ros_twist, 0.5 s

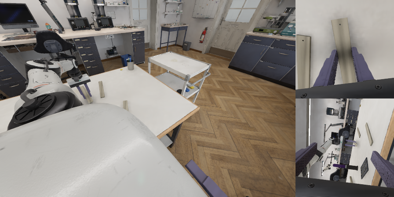R 250 61 939, 0 100 0, 0 0 -100, 128. L 65 829 798, 0 0 -100, -100 -10 0, 33. Base. Head 55 42. Camera 118 69 1305, 43 61 -67, 82 -57 0

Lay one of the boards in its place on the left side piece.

right_twist: {linear: {x: 0.000, y: 0.000, z: 0.000}, angular: {x: 0.00, y: 0.00, z: 0.00}}
right_gripper: {position: 0.128}
left_twist: {linear: {x: 0.000, y: 0.002, z: 0.058}, angular: {x: 0.00, y: 0.00, z: 0.00}}
left_gripper: {position: 0.027}
cmd_vel: {linear: {x: 0.000, y: 0.000}, angular: {z: 0.000}}
head: {pan: 0.00, tilt: 0.00}
